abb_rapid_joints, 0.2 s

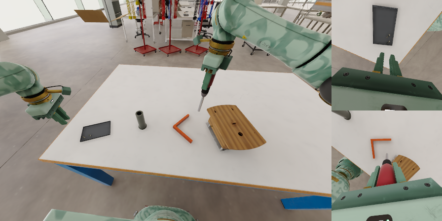R joints 106 23 -77 80 140 -131 44, 562 -118 1045, 1 2 -100, 87 -50 0, 35. L joints 95 84 -88 105 122 -105 159, 427 477 912, 0 0 -100, -96 -26 0, 16. Torso joints 264. Base. Head 6 48. Camera 176 9 1297, 67 6 -74, 10 -100 0
T_ROB_R: MoveAbsJ [106.0,23.4,-77.4,79.5,139.8,-131.0,44.5], vmax, fine, tool0;
T_ROB_R: g_MoveTo 34.8;
T_ROB_L: MoveAbsJ [95.4,84.3,-88.1,104.7,121.6,-104.9,158.8], vmax, fine, tool0;
T_ROB_L: g_MoveTo 16.3;
Set_torso [264.0];
Set_base [0.0,0.0,0.0];
Set_head [5.5,47.7];

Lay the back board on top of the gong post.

T_ROB_R: MoveAbsJ [106.2,23.5,-77.4,79.7,140.0,-131.1,44.6], vmax, fine, tool0;
T_ROB_R: g_MoveTo 24.3;
T_ROB_L: MoveAbsJ [95.4,84.5,-88.1,104.8,121.6,-104.9,158.8], vmax, fine, tool0;
Set_base [-4.4,39.6,0.0];
